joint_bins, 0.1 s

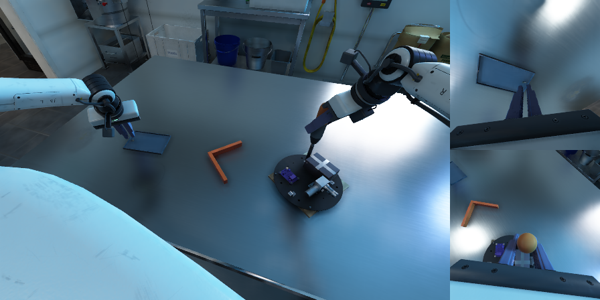R joints 90 -5 -99 32 -71 60 153, 669 71 919, 23 40 -89, 87 -50 0, 34. L joints 52 88 -75 93 -117 56 -110, 414 631 805, 25 32 -91, -80 60 0, 10. Torso joints 354. Base. Head 33 48. Camera 137 43 1322, 57 37 -74, 54 -84 0

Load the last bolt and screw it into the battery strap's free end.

128 128 128 128 128 128 128 0 129 126 130 125 130 134 135 20 128 128 128 128 128 128
